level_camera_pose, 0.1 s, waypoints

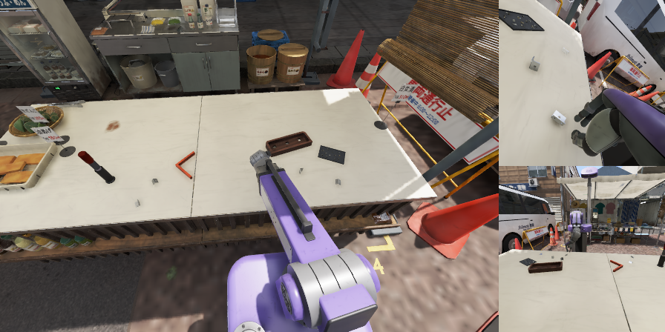R 151 847 475, 0 100 -1, 93 0 -37, 13, tips 15 33 122, 24 62 123, 7 62 123, -9 32 78, -18 32 70. Base. Head -5 54. Camera 1653, 0 81 59, 100 0 0
R538712369500600499593500463013t500500500i500500500m500500500r500500500l500500500 B500500500 E500500

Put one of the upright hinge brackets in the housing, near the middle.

R538712369499600499593500464013l501501500
